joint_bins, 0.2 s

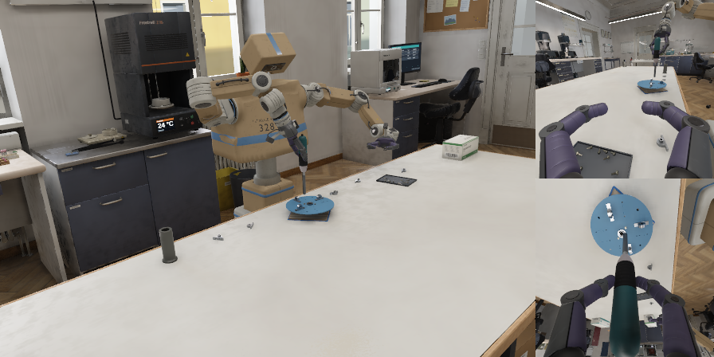R joints 122 41 -101 111 -62 22 9, 415 -156 223, 15 41 -90, -94 35 0, 24, tips 0 -20 145, 0 21 146. L joints 36 79 -75 89 28 59 163, 398 333 147, 42 -91 1, -91 -42 0, 44, tips 0 30 130, 0 -30 130. Torso joints 416. Base. Camera 1533 -1213 643, -74 59 -31, 64 77 -7

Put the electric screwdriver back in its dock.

137 126 133 122 120 140 127 18 128 128 128 128 128 128 128 128 128 128 128 128 128 88 128 128 128 128 128 128 128 128 128 128
